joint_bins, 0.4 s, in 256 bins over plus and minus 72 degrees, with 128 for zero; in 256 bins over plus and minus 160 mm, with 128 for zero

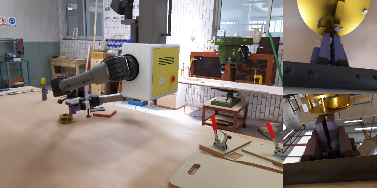R joints 46 16 -61 64 134 -41 88, 605 45 84, 16 98 -14, -99 16 0, 31. L joints 71 13 -89 66 74 -80 -45, 606 53 57, 0 1 -100, 99 -15 0, 4. Torso joints 317. Base. Camera -716 1106 557, 56 -80 -22, -81 -58 1

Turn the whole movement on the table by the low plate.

124 134 121 146 125 164 138 0 129 129 127 130 129 129 106 0 129 128 128 128
